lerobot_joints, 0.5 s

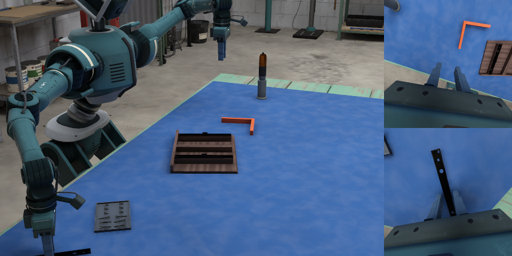R joints 72 80 -85 41 -82 79 -77, 331 -740 19, 1 0 -100, 59 -81 0, 26. L joints 144 67 -123 112 -66 100 50, 373 328 257, 0 1 -100, 16 -99 -1, 32. Torso joints 285. Base. Camera 1077 -1562 747, -38 85 -37, 92 40 -1
{"right_j1.pos": 72.1, "right_j2.pos": 80.4, "right_j3.pos": -85.3, "right_j4.pos": 40.6, "right_j5.pos": -82.0, "right_j6.pos": 79.3, "right_j7.pos": -76.8, "right_grip.pos": 24, "left_j1.pos": 144.3, "left_j2.pos": 66.7, "left_j3.pos": -122.9, "left_j4.pos": 111.7, "left_j5.pos": -65.6, "left_j6.pos": 99.9, "left_j7.pos": 50.3, "left_grip.pos": 29, "t1.pos": 284.8, "forward.pos": 0.0, "left.pos": 0.0, "turn_left.pos": 0.0}

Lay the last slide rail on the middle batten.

{"right_j1.pos": 72.0, "right_j2.pos": 80.3, "right_j3.pos": -85.3, "right_j4.pos": 40.5, "right_j5.pos": -81.9, "right_j6.pos": 79.1, "right_j7.pos": -76.8, "right_grip.pos": 0, "left_j1.pos": 144.3, "left_j2.pos": 66.6, "left_j3.pos": -122.9, "left_j4.pos": 111.7, "left_j5.pos": -65.6, "left_j6.pos": 99.9, "left_j7.pos": 50.4, "left_grip.pos": 29, "t1.pos": 284.8, "forward.pos": 0.0, "left.pos": 0.0, "turn_left.pos": 0.0}
